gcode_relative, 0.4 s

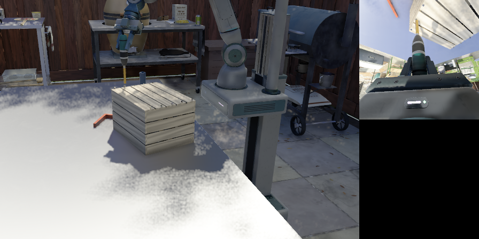R 599 21 371, 37 44 -82, -77 64 0, 34. Base. Camera 855 1555 662, -30 -88 -37, -95 31 2

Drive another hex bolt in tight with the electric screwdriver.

G91 G1 X2.5 Y-0.1 Z-6.2 A0.0 B0.0 C0.0 S0.1
